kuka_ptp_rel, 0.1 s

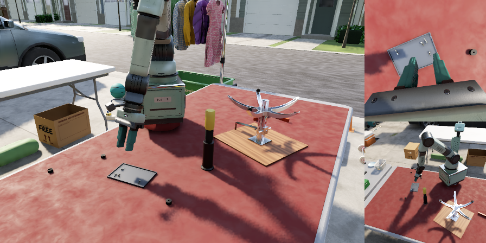R joints 95 43 -17 132 -6 -11 -144, -174 -404 103, -25 -23 -94, -70 72 1, 34. Camera -134 -1239 548, 18 90 -40, 98 -19 1

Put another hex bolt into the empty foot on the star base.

PTP_REL {A1 0.66, A2 2.44, A3 0.20, A4 -1.33, A5 -0.08, A6 -1.27, A7 0.47}
GRIP(34.1)
